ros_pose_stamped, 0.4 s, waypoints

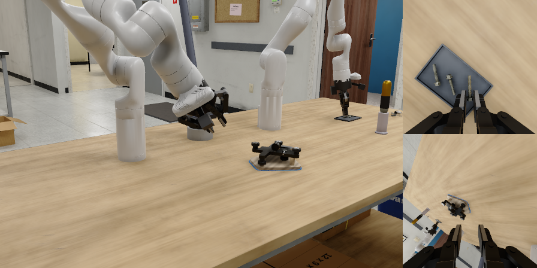R 480 -326 962, -18 69 -70, -56 -66 -50, 26. L 163 718 806, 13 12 -98, 69 -73 0, 10. Camera 1216 -934 1189, -76 59 -26, 61 79 0
right_pose: {position: {x: 0.4799, y: -0.3258, z: 0.9622}, orientation: {x: -0.892, y: 0.239, z: 0.193, w: 0.333}}
right_gripper: {position: 0.0261}
left_pose: {position: {x: 0.1630, y: 0.7176, z: 0.8064}, orientation: {x: -0.925, y: -0.369, z: -0.081, w: 0.032}}
left_gripper: {position: 0.0104}

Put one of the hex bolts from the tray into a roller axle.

left_pose: {position: {x: 0.1799, y: 0.6684, z: 0.8700}, orientation: {x: -0.920, y: -0.389, z: -0.044, w: -0.011}}
left_gripper: {position: 0.0000}
